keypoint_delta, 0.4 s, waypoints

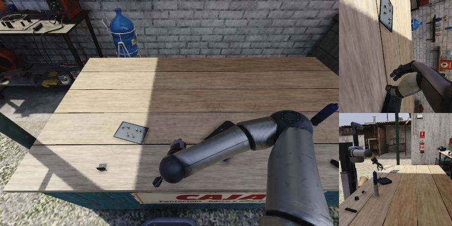R 53 542 246, 47 87 13, -27 1 96, 20, tips 12 23 104, 19 56 106, 5 55 105, -9 34 55. Base. Head 0 50. Camera 624, 0 77 64, 100 0 0

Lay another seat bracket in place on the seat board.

R380532479547463476562463488t500499500m500500500r500500500 B500500500
